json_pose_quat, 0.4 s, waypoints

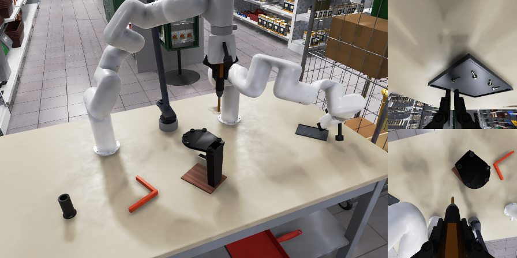R 354 124 421, -2 0 -100, -19 -98 0, 30. L 365 691 42, -57 8 -82, -13 -99 0, 6. Camera 1282 -328 856, -78 29 -55, 36 93 -3
{"right": {"position": [0.354, 0.124, 0.421], "rotation": [0.001, -0.995, 0.096, 0.008], "gripper": 0.030}, "left": {"position": [0.365, 0.691, 0.042], "rotation": [0.021, -0.951, 0.064, 0.302], "gripper": 0.006}}

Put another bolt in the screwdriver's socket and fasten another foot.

{"right": {"position": [0.354, 0.124, 0.422], "gripper": 0.020}, "left": {"position": [0.369, 0.685, 0.040], "rotation": [-0.037, -0.947, -0.108, 0.300], "gripper": 0.004}}
